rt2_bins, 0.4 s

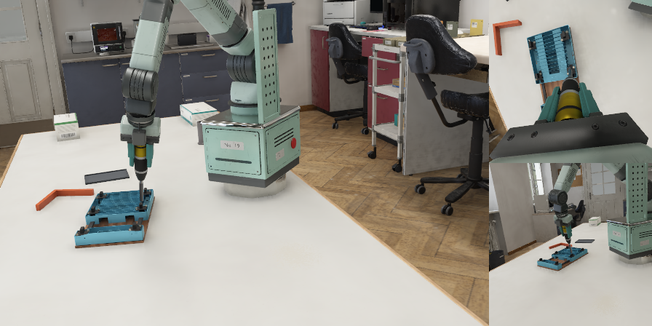R 131 367 946, 30 -20 -93, -83 -54 -15, 34. Camera -783 1411 1347, 48 -83 -30, -87 -48 -6

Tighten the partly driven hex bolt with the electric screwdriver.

0 149 123 134 155 167 131 254
